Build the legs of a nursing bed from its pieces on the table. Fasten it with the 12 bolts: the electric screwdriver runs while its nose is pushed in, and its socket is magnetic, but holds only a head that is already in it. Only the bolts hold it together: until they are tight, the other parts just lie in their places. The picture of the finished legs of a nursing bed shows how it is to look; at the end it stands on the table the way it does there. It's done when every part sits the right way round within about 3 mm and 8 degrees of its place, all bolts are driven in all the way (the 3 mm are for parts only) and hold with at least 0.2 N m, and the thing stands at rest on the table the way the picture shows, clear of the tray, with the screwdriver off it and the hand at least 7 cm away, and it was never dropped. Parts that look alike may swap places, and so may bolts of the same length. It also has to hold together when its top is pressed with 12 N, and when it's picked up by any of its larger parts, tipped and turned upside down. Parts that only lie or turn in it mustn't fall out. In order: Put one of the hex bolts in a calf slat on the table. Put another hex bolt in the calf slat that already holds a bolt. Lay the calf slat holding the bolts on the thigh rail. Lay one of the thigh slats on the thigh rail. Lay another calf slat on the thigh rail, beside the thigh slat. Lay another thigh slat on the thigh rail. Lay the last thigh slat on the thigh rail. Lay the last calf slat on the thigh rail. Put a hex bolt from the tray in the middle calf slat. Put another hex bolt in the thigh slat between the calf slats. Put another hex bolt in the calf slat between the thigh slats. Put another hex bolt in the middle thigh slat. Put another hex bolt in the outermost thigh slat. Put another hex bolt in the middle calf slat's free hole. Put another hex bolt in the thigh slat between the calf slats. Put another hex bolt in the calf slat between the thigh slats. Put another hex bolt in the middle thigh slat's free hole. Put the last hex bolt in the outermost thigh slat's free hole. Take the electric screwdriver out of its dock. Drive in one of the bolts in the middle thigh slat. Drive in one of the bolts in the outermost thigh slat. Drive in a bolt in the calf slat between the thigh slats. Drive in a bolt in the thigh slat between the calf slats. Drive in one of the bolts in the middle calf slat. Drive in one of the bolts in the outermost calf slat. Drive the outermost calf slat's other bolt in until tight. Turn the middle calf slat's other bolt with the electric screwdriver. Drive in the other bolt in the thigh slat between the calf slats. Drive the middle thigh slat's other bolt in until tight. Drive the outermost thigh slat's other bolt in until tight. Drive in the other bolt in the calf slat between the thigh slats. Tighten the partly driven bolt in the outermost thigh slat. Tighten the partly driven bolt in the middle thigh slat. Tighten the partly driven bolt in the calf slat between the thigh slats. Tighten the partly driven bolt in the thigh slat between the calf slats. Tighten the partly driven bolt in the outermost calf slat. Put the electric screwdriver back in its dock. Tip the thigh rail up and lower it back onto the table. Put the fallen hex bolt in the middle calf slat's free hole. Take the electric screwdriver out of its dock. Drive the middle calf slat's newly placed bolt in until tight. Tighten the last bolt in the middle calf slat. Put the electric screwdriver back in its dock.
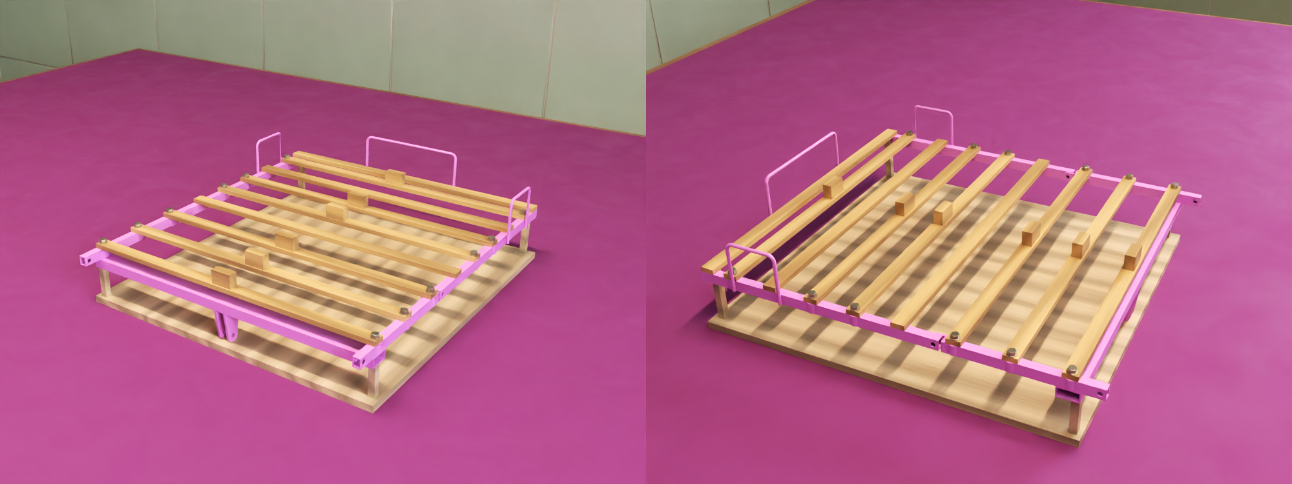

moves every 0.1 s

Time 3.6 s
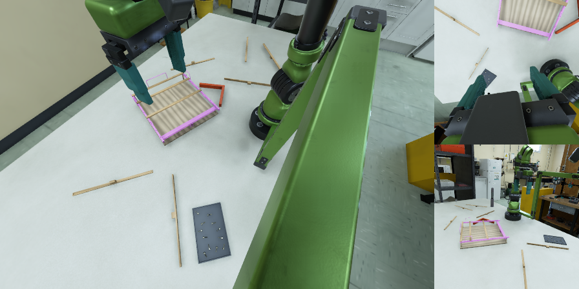C561 R474549313500600500549500587094e545500343

hold
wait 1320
R500501498500499500460
R500504492500497501460
R499508483501495502460
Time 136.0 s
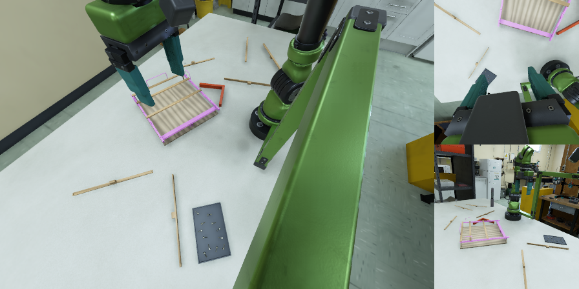C561 R474550311499600500546500589079e545500343

R499515473502492503460
R499521465502489503460
R501526462501488504460
R503528462501488505460
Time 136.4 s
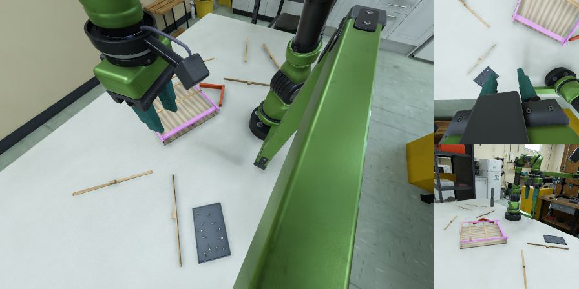C561 R474559296494600503532500595037e542501339

R505531460501488505467e489503493
R506533458501487504500
R508534459500488504500
R512535459500488505500e486506490
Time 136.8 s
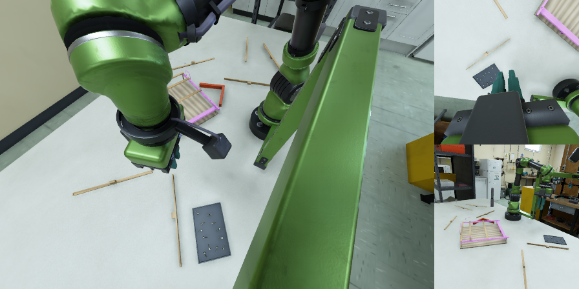C561 R477574279487599503514499599011e537503335

R514534463500489505500
R514532466500489504500e483508491
R515532467500489504500e480510490
R514533468499490504500e477512489
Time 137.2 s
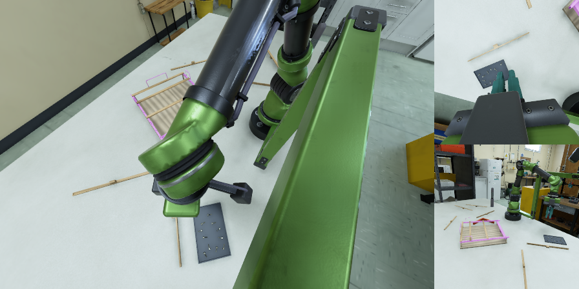C561 R483588264480598501498499600011e529507330

R517535466499490504500e476515486
R519536466499490503500e473519483
R519537469499490503500e475521481
R516535474499492503500e477521482
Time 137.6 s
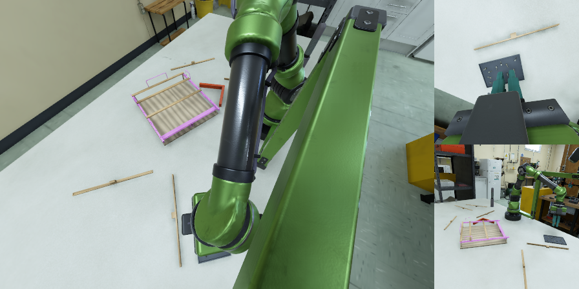C561 R491603250476597497484499599011e518514323

R512526482499494502500e482518487
R508515489500496501500e487513493
R504506495500498501500
R501502499
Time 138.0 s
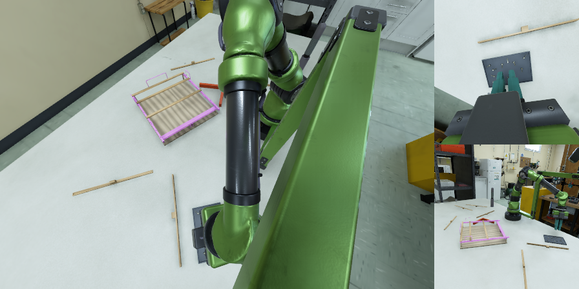C561 R494609246474596495479499598011e513520319

hold
hold
hold
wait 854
Re493504503
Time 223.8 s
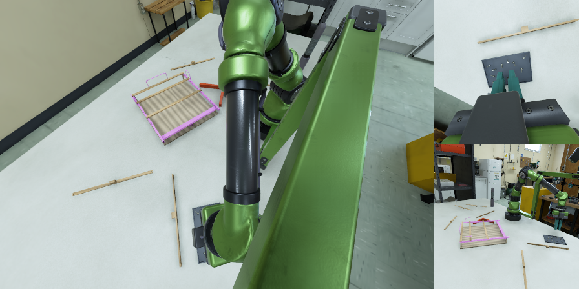C561 R494609246474596495479499598011e513520319

Re488507504
R501500499499500499500e488508505
R508500495497497497500
R517501491495493495500
